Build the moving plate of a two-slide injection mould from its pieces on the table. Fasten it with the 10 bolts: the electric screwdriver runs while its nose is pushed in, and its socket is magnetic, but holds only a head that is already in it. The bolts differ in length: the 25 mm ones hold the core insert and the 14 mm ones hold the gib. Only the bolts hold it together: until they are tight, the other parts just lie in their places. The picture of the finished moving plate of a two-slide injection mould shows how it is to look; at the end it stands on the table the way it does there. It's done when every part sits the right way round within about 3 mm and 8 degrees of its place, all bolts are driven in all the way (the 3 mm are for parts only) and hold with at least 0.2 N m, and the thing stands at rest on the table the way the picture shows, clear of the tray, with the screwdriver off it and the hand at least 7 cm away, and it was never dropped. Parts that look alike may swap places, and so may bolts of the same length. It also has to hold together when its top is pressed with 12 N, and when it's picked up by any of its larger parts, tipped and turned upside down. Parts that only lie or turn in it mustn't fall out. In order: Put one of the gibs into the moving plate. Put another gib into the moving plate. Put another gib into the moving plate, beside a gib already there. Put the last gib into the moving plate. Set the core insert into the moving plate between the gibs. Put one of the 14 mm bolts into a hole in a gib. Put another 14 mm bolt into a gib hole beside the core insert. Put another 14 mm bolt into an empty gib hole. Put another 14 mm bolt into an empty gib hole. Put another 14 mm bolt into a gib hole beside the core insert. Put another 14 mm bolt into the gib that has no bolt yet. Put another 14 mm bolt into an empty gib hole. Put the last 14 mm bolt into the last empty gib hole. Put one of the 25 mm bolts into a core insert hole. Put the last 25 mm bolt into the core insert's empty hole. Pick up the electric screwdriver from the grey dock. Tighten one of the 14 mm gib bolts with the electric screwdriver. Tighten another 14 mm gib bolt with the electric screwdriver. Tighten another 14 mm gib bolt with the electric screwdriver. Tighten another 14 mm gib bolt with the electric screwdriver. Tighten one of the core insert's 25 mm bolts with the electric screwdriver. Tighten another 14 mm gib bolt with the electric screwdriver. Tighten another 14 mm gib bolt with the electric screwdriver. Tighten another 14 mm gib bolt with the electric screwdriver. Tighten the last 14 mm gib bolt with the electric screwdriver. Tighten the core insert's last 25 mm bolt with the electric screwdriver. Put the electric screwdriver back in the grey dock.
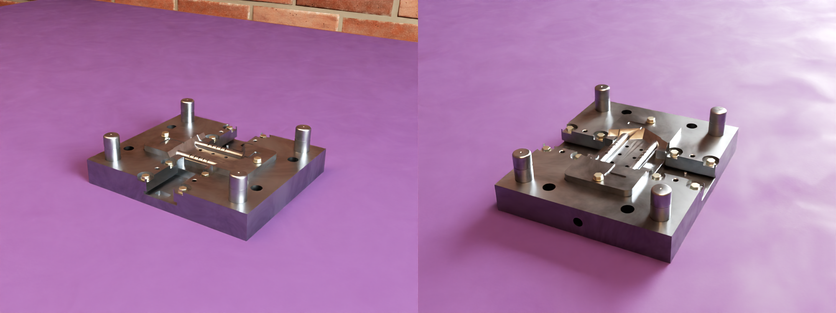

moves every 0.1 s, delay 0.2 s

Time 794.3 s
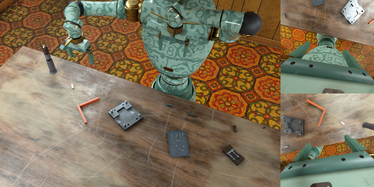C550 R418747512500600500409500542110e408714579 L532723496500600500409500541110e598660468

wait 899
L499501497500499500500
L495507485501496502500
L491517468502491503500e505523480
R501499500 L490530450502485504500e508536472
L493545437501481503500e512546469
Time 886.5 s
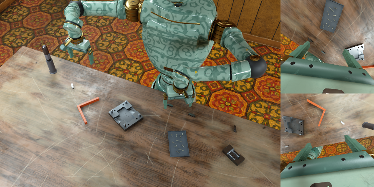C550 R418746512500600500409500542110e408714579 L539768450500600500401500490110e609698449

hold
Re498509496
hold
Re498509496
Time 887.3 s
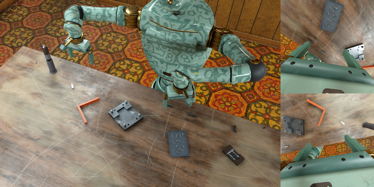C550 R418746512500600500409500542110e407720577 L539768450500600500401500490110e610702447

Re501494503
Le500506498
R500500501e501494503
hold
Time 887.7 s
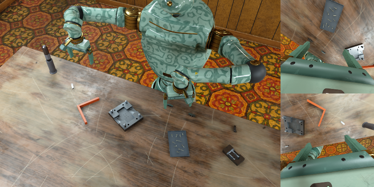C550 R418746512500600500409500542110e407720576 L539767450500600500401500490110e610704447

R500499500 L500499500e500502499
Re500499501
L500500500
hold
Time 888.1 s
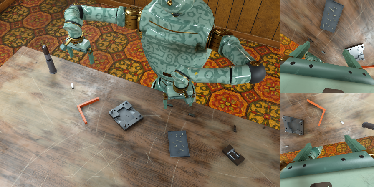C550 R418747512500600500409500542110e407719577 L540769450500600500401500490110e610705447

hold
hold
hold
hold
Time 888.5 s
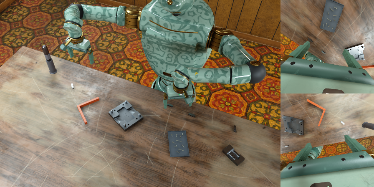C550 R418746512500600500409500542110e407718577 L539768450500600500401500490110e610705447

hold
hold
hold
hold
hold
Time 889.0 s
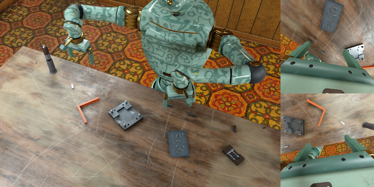C550 R418746512500600500409500542110e407718577 L539768450500600500401500490110e610705447

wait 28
R500500500500500500460
R497505502500498500460
R493512504500495500460
R487524508500490500460
R482534511500486500465
R479540513500484500500
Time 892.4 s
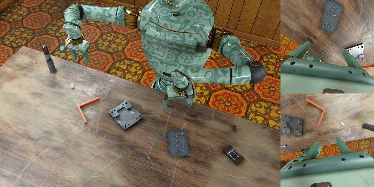C550 R417749513500600500408500539059e407719579 L539768450500600500401500490110e610705447

R478541514499483500500
R477541514499482501500
R477541513500482501500
R477541513500483500500
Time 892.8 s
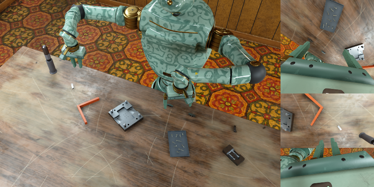C550 R408765518501600500402500518024e408724587 L539768450500600500401500490110e610705447

R476541513499483500500
R477542513499483500500
R479541512500484501500
R484539509500488501500
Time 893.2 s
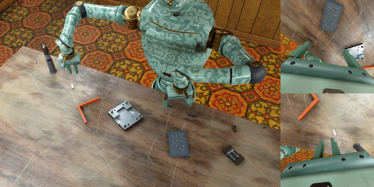C550 R398783523500600500400500492024e410726593 L539768450500600500401500490110e610705447

R489535505499492500500
R495526503499496500500
R499516501
R500507500
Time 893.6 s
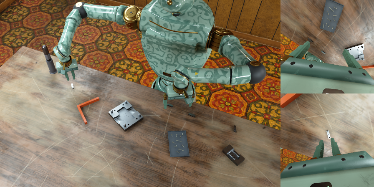C550 R390801527500600500404500473024e410728593 L539768450500600500401500490110e610705447

hold
hold
hold
hold
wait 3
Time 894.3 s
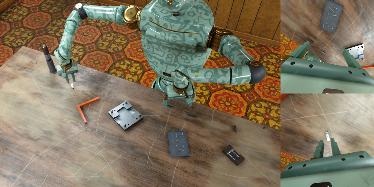C550 R390804527500600500404500473024e410729593 L539768450500600500401500490110e610705447

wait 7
R501501500
R500503500
R500507500
R499512500
R498516499500499501500
R498516499
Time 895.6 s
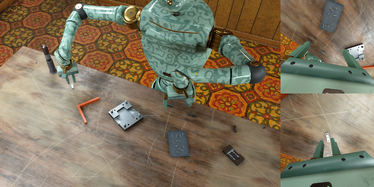C550 R390807526500600500404500473024e410729592 L539768450500600500401500490110e610705447

R499515500
R500512500
R500509501
R500505501
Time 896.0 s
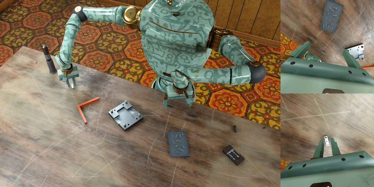C550 R389813526499600500404499472024e409731590 L539768450500600500401500490110e610705447

R501503500500500500500
hold
R500500500
R499499501500500500476
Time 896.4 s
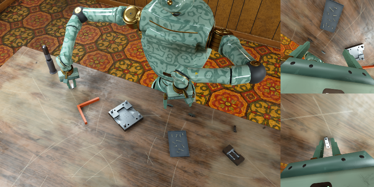C550 R389815526499600500404499472024e409732590 L539768450500600500401500490110e610705447

hold
hold
hold
hold
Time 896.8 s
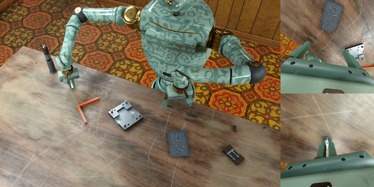C550 R389815526499600500404499472009e409732589 L539768450500600500401500490110e610705447

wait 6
L500500500500500500460
R501497500 L499499501501503502460
R501494500 L498499502502507504460
R501487500 L496498503503515508471
R501480500 L493498504504522513500
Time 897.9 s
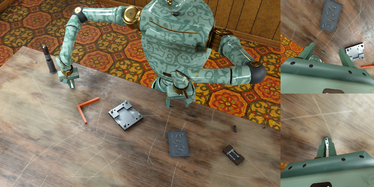C550 R389815526499600500404499472009e409732590 L539768450498600501400498493070e611705447

R503472499500500499500 L491498505504527517500
R507467497499500498500 L491498506504528518500
R518468492497500495500 L491497505502528519500
R530473486495500491500 L491496505500528520500
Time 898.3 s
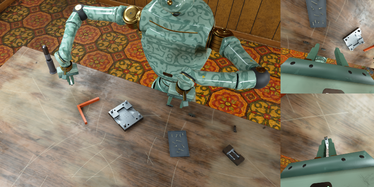C550 R390805526500600499404500472009e409730592 L535768452480598509406479525051e617713447

R539477481494500487500 L491496506498528521500
R545480478493500485500 L490496506497527522500
R547481476492500485500 L490496505496525523500
R548480475492500485500 L491495505494524524500
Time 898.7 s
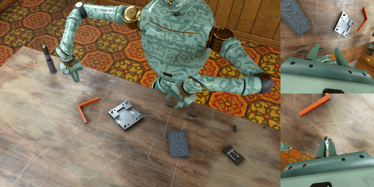C550 R406794518516598491405513472009e410728593 L529766454457587522438453562051e626726449

R548480475492500485500 L492495505492523525500
R548481476492500485500 L491495506491522525500
R547481476492500485500 L491495506490521526500
R547481476491500484500e498500490 L491494505489520527500
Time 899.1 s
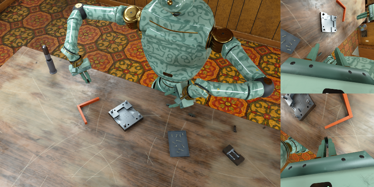C550 R423787509533592482409527470009e409728591 L525763456440573531475446581051e630733451

R548480476491500484500 L492494504487518527500
R547479477491500485500 L493494505486516528500
R547480477492500485500 L493495505486514528500
R546479476492500485500 L492494504485513529500
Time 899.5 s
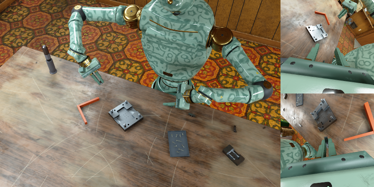C550 R445778498554579470417544465009e408729586 L521760459423550539523464590051e634745457

R546479477492500485500e497506482 L492494504484511529500
R546479477491500485500 L493494504484509529500
R547478476491500485500 L494494504483507530500
R547477476492500485500 L494492504483505530500
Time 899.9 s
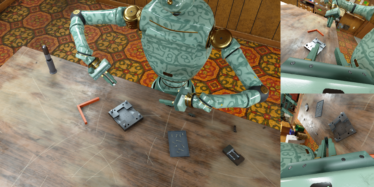C550 R462770490567564464426555460009e407731580 L519757461415529544544495590051e634755460

R546477477492500485500 L493493504483503530500
R546478477491500484500 L493493504482502530500
R544479478491501485500 L493494505483500529500
R542480479492501486500e506515470 L494494505484498528500e479533524
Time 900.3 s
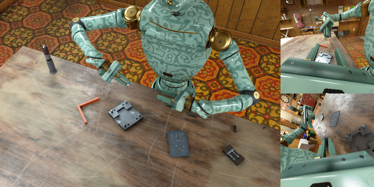C550 R482761480579545458439564453009e407736570 L517754463411502546543536582051e630770467

R535483483494501488500 L492494506487497523500
R524488488495501492500 L488494507491498516500
R513493493497500495500 L487495507495499508500
L490496506
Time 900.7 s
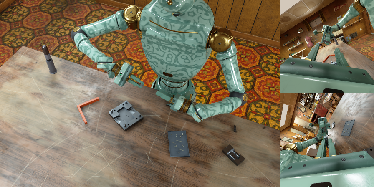C550 R499753472585524454451569446009e410743556 L513752465413479546521567571051e619786478

L495498504
L498499502
hold
hold
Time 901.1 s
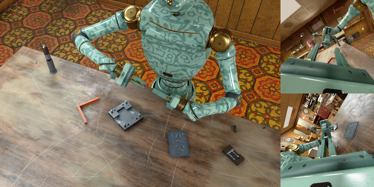C550 R500753471586522454453570446009e411745555 L510751467414478546520569570051e616787478

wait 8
L499499502
L496498503500500501500
L492497505
L487497507
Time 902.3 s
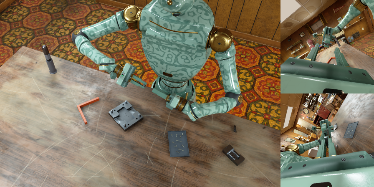C550 R500753471586522454453570446009e411745555 L510751467414478546520569570051e616787478

L484496509500500501500
L484495509
L487495507
L490497506
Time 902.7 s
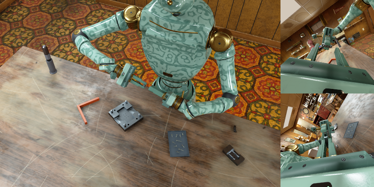C550 R500753471586522454453570446009e411745555 L505750470414477546519569570051e611788478

L492498505
L495498503
L498499502
hold
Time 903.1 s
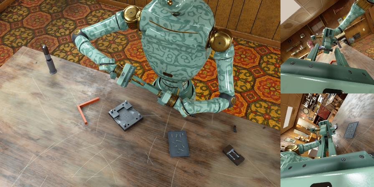C550 R500753471586522454453570446009e411745555 L500748472414476546519569570051e607789478

hold
L500499501500500500460
L500499500500500500460
L500499500500500500460
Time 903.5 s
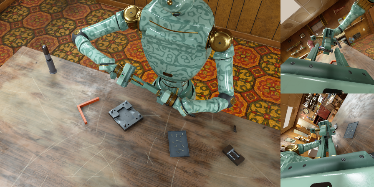C550 R500753471586522454453570446009e411745555 L500748473414477546519569570051e607789477

R501500501 L500500500500500500490
L500500500500500500490
L500499500500500500490
L500499500
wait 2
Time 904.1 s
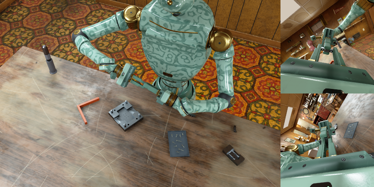C550 R500753471586522454453570446009e411745555 L500748473414477546519569570037e607789477

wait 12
R501500501500500500514
hold
hold
hold
hold
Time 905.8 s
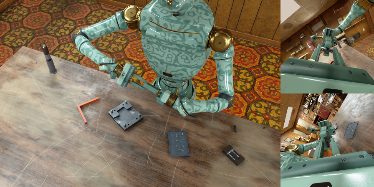C550 R500753471586522454453570446023e411745555 L500748473414477546519569570037e607789477

R496498502
R491497505
R484497510500500501500 L499502501499500498500
R478497513500500503537 L497506501498500494500
R473504515501499509500 L493514503496501486500e508483479
R471512516503498516500 L490522504493501478500
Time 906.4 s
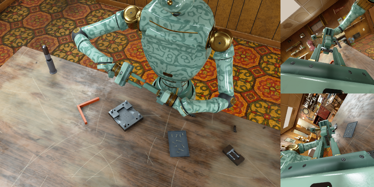C550 R497752473586522454453569446023e410744559 L499748473414478546519569570037e607788477

R469522516504496523500 L488530504491500471500
R467530516505495529500 L488533504490499467500
R465533516507494532500 L489535503489498466500
R465533516508493533500 L490534502489497465500
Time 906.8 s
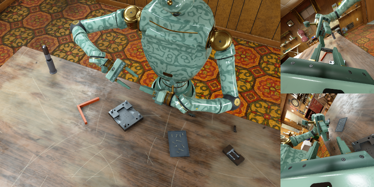C550 R482758480578546458438557446060e407736568 L494759475413513547544564563037e608774462

R465532517508491532500 L490534501489496466500
R464531518509491531500e499488491 L491533501488495466500
R463530518510490531500 L491532501488494466500
R463530518511489531500 L492531500487494467500
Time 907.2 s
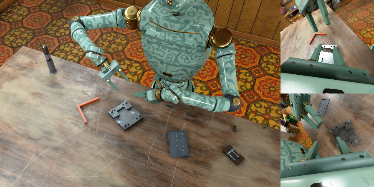C550 R469770486557576470425534443060e407732568 L489772476426554540566548557037e600762452

R464528517512489530500 L493530500486494468500
R466525516512490528500 L494529501486493468500
R473519513509492522500 L494527501485492470500
R482512509507494515500 L494527500486493473500
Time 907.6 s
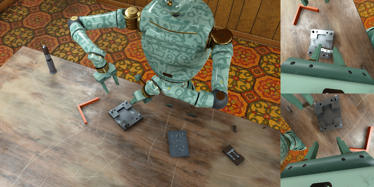C550 R453783493522597489425510435060e407730563 L485787476459588522579523557037e579747447

R491506504504497508500 L496528501489495480500
R498502501 L498528501494497488500
L500523501497499495500
L500516501
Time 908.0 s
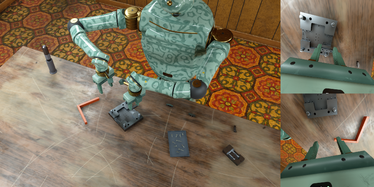C550 R445788497501600500429500429060e407729558 L482800476495600502578503562037e556737454

L500508501
hold
hold
hold
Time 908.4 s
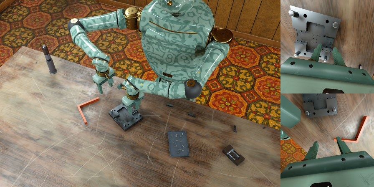C550 R445788497500600500429500429060e407729558 L482808476500600500578501563037e553741457

hold
hold
hold
L501500500
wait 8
L500500501
L499502501
L498504501499499500500
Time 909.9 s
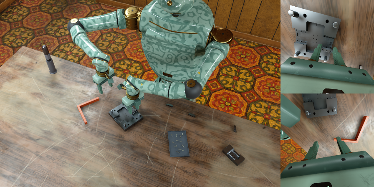C550 R445788497500600500429500429060e407729558 L482808476499600500578501563037e553741456

L498504500
L500504500
L501503499
hold
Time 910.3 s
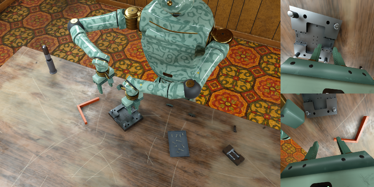C550 R445788497500600500429500429060e407729558 L481810476499600499577501564037e552742457

L501501499
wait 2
L502500500
hold
L501500499
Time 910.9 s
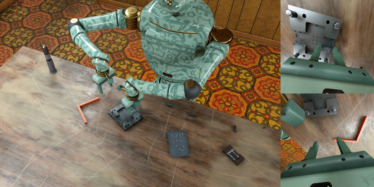C550 R445788497500600500429500429060e407729558 L481810476499600499577501564037e552742457

L500501498
hold
hold
L501500499
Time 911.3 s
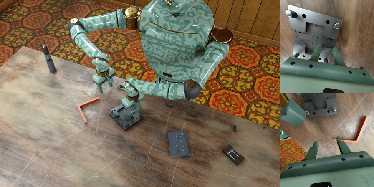C550 R445788497500600500429500429060e407729558 L481811476499600499577501564037e552743457

hold
L502500500
L501500499
L500500499
L500501499
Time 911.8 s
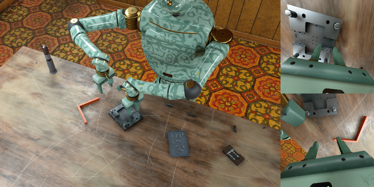C550 R445788497500600500429500429060e407729558 L481811476499600499577501564037e553743457

L500502500
L501503500
L501503500
hold
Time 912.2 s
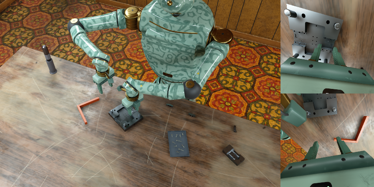C550 R445788497500600500429500429060e407729558 L481812476499600499577501564037e552743457

hold
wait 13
L501501499500500500514
L501501499500500500509
L500501500
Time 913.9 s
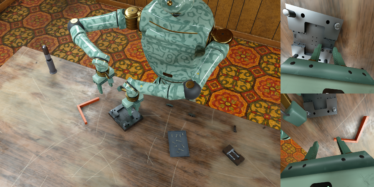C550 R445788497500600500429500429060e407729558 L481812476499600499577501564037e552744457

hold
hold
hold
hold
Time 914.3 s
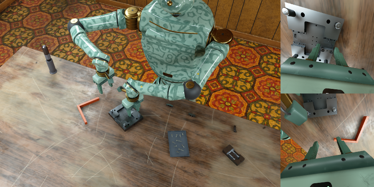C550 R445788497500600500429500429060e407729558 L481813475499600499577501564046e552744458

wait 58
L501498500
L501496501
L500491501
L500484500
L502477501500499500477
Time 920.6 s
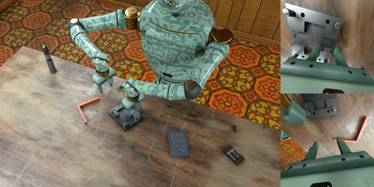C550 R445788497500600500429500429060e407729558 L482811476499600499577501564046e552743457

L507472502500498500500
L516474504500496500500
L528482507500492500500
L538490509500489500500
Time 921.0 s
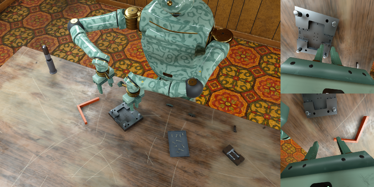C550 R445788497500600500429500429060e407729558 L483802476499600499576502565023e554738455

L545495511501488499500
L547497513501487499500
L548498513501487499500
L548498513501487499500
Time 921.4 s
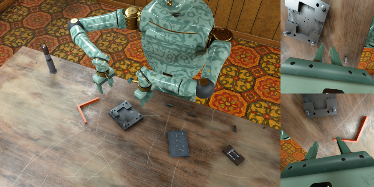C550 R445788497500600500429500429060e407729558 L499798480499600499565502576023e564731449

L548498512501486499500e534495492
L547499512501487499500
L544502511501488499500
L536507509501490499500
